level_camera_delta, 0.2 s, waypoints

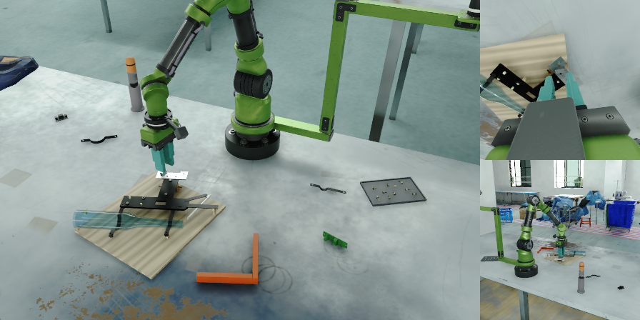R -201 711 938, 1 100 -2, 54 2 84, 24. Camera 787, 0 60 80, 100 0 0

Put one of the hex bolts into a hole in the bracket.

R516494472500486500503
